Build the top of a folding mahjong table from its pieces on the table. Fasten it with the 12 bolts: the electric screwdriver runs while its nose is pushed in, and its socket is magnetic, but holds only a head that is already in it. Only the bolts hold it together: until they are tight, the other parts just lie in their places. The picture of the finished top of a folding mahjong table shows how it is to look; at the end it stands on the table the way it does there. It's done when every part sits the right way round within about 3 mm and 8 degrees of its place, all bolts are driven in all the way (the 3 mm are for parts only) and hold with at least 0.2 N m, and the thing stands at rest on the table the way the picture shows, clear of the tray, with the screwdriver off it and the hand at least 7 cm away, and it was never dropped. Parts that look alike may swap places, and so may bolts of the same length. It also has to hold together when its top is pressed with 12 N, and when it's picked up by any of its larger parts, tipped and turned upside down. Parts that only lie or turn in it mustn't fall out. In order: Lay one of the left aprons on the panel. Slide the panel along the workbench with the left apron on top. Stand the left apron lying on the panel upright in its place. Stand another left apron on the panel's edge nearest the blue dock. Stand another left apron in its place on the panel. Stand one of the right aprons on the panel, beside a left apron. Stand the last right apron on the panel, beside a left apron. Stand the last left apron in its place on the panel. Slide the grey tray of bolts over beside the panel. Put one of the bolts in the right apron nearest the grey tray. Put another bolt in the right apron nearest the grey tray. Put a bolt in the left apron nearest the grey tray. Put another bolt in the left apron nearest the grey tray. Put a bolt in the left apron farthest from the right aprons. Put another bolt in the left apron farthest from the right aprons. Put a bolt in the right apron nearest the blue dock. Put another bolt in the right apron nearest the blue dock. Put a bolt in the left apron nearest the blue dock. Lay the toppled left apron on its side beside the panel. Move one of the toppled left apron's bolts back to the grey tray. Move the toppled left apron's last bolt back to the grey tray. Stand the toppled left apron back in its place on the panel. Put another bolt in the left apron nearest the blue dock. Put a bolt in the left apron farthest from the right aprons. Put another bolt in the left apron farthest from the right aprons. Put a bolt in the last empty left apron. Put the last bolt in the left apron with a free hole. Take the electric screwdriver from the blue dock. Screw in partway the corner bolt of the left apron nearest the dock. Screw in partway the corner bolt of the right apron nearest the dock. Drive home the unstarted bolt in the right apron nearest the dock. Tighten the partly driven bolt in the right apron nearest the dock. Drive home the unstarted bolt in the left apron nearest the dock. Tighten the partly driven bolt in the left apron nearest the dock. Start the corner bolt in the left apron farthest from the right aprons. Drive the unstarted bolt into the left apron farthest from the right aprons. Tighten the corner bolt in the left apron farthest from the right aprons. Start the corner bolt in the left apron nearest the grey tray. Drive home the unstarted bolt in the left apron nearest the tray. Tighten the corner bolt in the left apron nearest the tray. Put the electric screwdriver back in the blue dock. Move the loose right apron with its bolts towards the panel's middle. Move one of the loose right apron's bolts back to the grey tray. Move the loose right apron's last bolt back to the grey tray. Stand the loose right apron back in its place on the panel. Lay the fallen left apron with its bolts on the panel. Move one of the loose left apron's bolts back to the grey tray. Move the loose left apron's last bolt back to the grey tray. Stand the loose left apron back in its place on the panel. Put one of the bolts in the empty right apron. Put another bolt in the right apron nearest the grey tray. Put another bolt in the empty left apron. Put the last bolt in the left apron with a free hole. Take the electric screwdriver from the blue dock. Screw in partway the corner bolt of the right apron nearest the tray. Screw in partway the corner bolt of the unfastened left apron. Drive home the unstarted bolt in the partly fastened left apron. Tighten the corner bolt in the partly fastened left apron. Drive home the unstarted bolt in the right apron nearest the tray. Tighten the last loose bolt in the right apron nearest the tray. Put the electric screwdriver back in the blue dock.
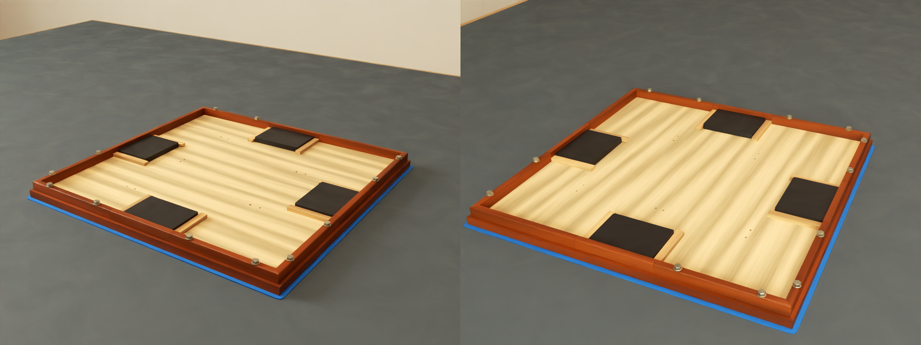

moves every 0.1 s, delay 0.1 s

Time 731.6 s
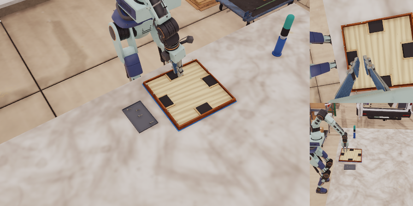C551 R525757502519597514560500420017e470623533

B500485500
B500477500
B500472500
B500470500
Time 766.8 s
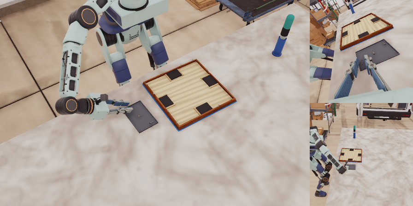C551 R467767459570557543544512411023e429689507

R499505502500499500491
R499507502
R500507501500499500500
R500504500
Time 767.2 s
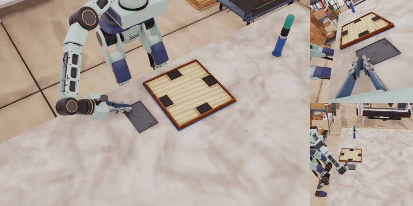C551 R467769459570557543545512412010e429690507

R500502500
hold
hold
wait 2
R500501499500500501496
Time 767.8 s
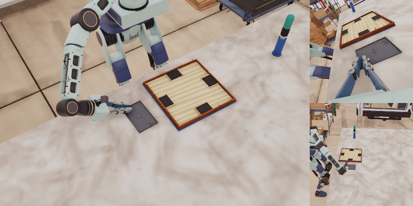C551 R467770459570557544546512412010e430691506

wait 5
R500501500
hold
hold
hold
R501501499
